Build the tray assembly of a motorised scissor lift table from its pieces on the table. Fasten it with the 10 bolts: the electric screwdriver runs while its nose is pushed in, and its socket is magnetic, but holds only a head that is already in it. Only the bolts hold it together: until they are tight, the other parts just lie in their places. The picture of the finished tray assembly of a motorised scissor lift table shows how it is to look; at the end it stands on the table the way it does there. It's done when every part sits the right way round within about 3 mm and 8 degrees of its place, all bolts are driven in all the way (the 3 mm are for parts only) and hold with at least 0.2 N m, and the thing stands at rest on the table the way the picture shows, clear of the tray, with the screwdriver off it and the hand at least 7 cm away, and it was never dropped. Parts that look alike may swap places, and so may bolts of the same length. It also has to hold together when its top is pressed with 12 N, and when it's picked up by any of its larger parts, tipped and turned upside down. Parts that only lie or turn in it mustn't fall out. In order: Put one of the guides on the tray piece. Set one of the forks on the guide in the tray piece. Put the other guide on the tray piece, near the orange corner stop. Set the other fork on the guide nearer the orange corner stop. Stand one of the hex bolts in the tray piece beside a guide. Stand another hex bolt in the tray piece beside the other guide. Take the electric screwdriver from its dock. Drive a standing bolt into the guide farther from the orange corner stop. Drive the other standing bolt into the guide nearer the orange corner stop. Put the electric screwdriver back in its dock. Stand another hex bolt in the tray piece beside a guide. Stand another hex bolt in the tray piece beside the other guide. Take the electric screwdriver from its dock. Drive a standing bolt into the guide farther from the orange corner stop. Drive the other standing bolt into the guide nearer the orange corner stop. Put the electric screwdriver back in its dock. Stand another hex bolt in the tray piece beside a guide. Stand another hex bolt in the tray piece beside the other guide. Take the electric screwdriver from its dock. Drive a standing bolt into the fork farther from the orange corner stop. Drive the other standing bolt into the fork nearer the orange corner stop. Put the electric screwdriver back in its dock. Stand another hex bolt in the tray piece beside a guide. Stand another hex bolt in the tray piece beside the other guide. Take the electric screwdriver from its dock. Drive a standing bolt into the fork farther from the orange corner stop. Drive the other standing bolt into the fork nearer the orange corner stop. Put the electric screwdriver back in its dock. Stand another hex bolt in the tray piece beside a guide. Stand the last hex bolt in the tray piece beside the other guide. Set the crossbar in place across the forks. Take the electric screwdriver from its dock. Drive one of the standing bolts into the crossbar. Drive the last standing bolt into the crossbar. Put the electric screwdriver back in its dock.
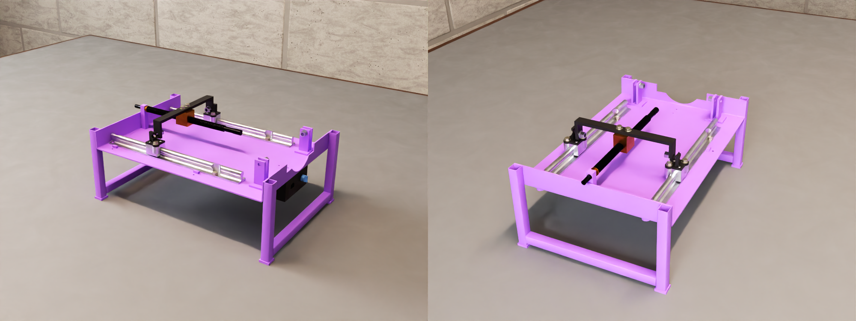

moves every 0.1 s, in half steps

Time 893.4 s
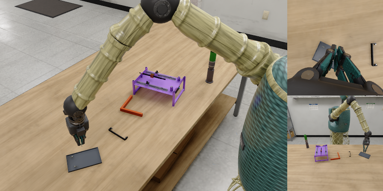C538 R426712451487597520590503544005e513565447

R561442555486540491500
R564444558487540490500
R563446556490540490500
R564450561490542490500
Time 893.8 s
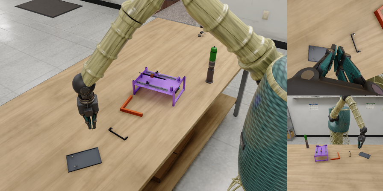C538 R440700463497599513599501515005e523553460

R565454562492542489500
R564458566492542489500
R564462566493542487500e542470546
R568468565496542487500
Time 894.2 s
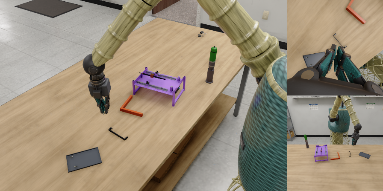C538 R455690477507600505598494483005e533545470

R572474569497542486500
R572480569497542486500e533480537
R571484571497542486500
R571482574499542484500
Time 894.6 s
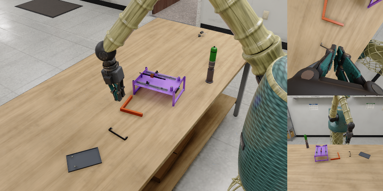C538 R471685492517599498587484453006e541540478

R569480572500540483500
R568480573502540482500e521490522
R566482575505540482500
R565484582505540482500
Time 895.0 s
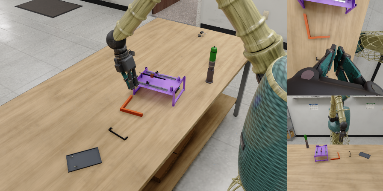C538 R486681508527596492566475429006e546538483

R563484580505540482500e508502523
R563488580506538480500
R562494582507538479500
R562498576507538479500e488516517
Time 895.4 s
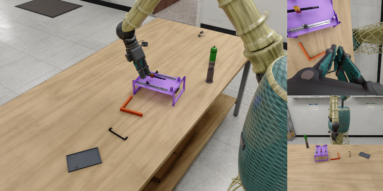C538 R500679526537592485539470413006e547539487

R566500575509538478500
R572506572510536476500
R572512566512534478500e478524518
R574522562512534478500
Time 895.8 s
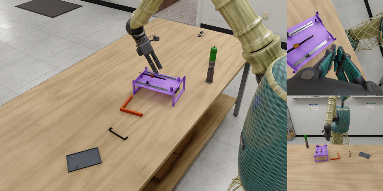C538 R516680541546586479507473404006e544543492

R577528560512534478500
R577534557515534475500
R575534552515532475500e463546522
R570536549515530478500
